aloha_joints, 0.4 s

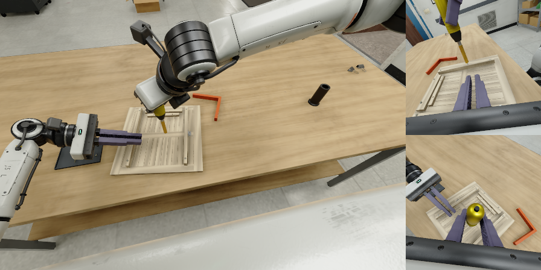R joints 106 22 -105 113 -115 59 -110, 495 40 211, 51 33 -79, 54 -84 0, 32. L joints 26 31 -18 77 -79 85 -91, 482 131 83, 0 -92 -40, -99 7 -15, 9. Torso joints 341. Base. Head -12 55. Camera 141 -15 539, 56 -12 -82, -21 -98 0
[0.450, 0.548, -0.306, 1.351, -1.377, 1.482, -1.595, 0.07, 1.850, 0.380, -1.826, 1.976, -2.012, 1.022, -1.922, 0.25, 0.341, 0.000, 0.000, 0.000, -0.210, 0.959]

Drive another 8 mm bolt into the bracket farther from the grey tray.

[0.545, 0.654, -0.368, 1.425, -1.557, 1.551, -1.805, 0.08, 1.808, 0.571, -1.892, 1.995, -2.059, 0.948, -2.024, 0.00, 0.342, 0.000, 0.000, 0.000, -0.209, 0.959]
